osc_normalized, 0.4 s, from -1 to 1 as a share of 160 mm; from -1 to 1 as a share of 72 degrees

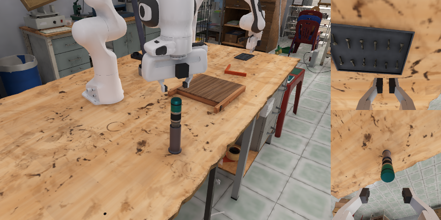R 555 -507 253, 0 0 -100, 50 87 0, 58. L 400 720 46, 0 0 -100, -2 100 0, 10. Camera 935 -1072 560, -51 70 -50, 80 59 0

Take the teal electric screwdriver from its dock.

[0.007, -0.002, -0.056, -0.002, -0.002, 0.003, -0.46, 0.001, -0.001, 0.000, 0.000, 0.000, 0.000, 0.74]
